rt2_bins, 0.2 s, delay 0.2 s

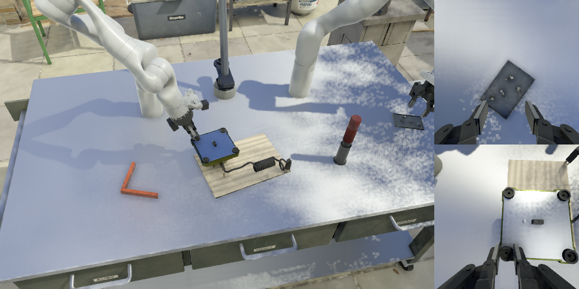R 350 -188 128, -9 33 -94, 97 25 -1, 22. L 329 730 71, 6 -21 -98, -97 -25 0, 60. Camera 1248 -285 1064, -66 13 -74, 20 98 0

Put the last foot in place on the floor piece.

0 128 128 127 128 128 128 207 128 128 128 128 128 128 76
